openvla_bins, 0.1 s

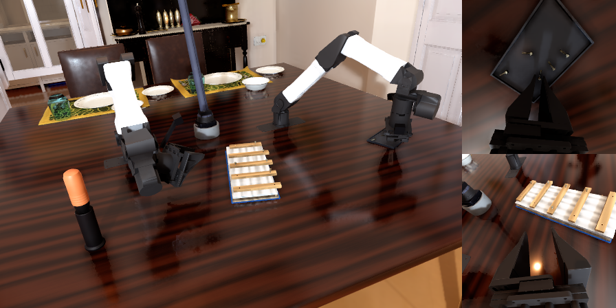R -102 -3 984, 67 13 73, 66 32 -67, 45. L 561 -55 1160, 13 76 63, 94 9 -31, 13. Camera 542, -7 -88 -46

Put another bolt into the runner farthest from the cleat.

128 128 128 128 128 128 152 128 128 128 128 128 127 21
